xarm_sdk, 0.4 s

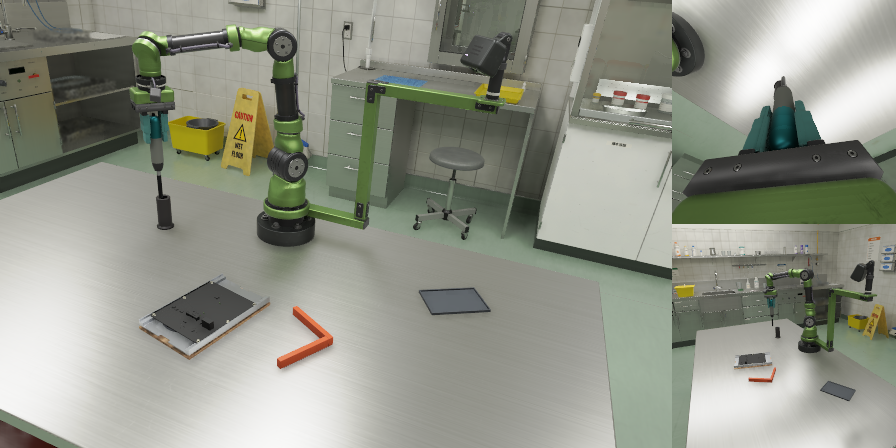R 191 -282 290, -3 -4 -100, 83 -55 0, 31. Camera 1200 601 703, -84 -31 -44, -38 92 7
arm.set_servo_cartesian([191.4, -281.7, 290.1, -180.0, 2.8, 56.3])
arm.set_gripper_position(284)

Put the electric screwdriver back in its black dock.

arm.set_servo_cartesian([141.5, -318.4, 287.7, -179.9, 3.1, 56.3])
arm.set_gripper_position(0)
